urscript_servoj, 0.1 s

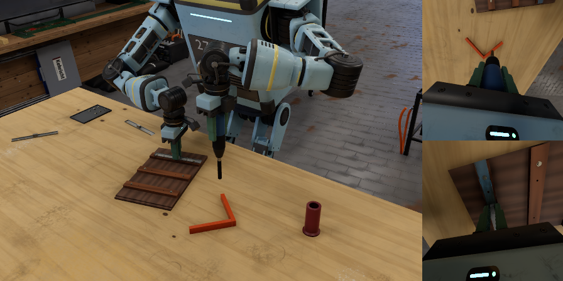R joints 68 15 -85 105 -128 94 -23, 339 -4 35, 0 0 -100, 95 33 0, 12. L joints 97 54 -73 111 87 -100 -34, 450 270 259, 0 0 -100, -100 0 0, 35. Torso joints 470. Base. Camera 1262 930 836, -66 -56 -50, -63 78 -3
servoj([1.1947, 0.2616, -1.4751, 1.8242, -2.2416, 1.6371, -0.3967]) # right
rq_move(228) # right
servoj([1.6909, 0.9447, -1.2686, 1.9437, 1.5139, -1.7411, -0.5952]) # left
rq_move(173) # left
set_torso([0.470])
set_base([0.000, 0.000, 0.0000])

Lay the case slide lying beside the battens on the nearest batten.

servoj([1.1938, 0.2692, -1.4754, 1.8267, -2.2416, 1.6317, -0.4006]) # right
servoj([1.6931, 0.9441, -1.2677, 1.9444, 1.5157, -1.7441, -0.5938]) # left
rq_move(254) # left
